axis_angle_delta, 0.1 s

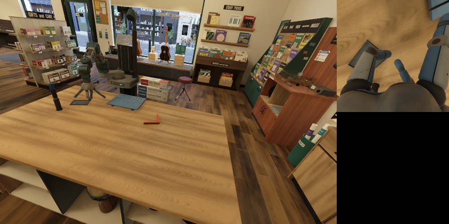R 602 33 69, 0 0 -100, 92 40 0, 18, tips 0 -18 158, 124 0 138, 0 19 158, -124 0 138. Base. Camera 1580 959 695, -84 -16 -51, -24 96 10

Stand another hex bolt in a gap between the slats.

position: 1.6 -4.8 0.0; rotation: 0.00 0.00 -1.00 8.5; gripper: 1.8; thumb: 0.0 0.0 0.0; index: 0.0 0.0 0.0; middle: 0.0 0.0 0.0; ring: 0.1 0.0 0.0
base: 0.0 0.0 0.0
